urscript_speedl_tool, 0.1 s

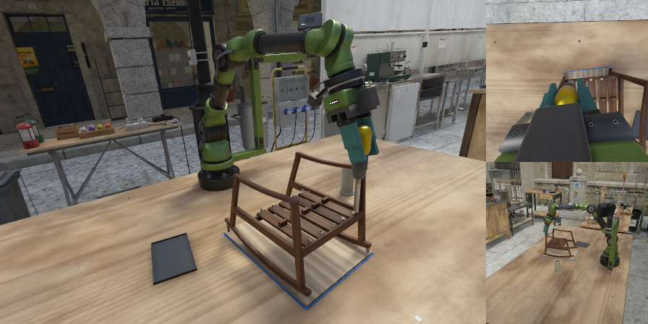R 218 169 454, 22 94 -27, -78 0 -62, 38. Camera 416, -3 35 94, 100 9 0

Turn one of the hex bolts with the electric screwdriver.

speedl(in_tool([0.010, 0.000, -0.022, 0.00, 0.00, 0.00]), a=5)
rq_move(179)
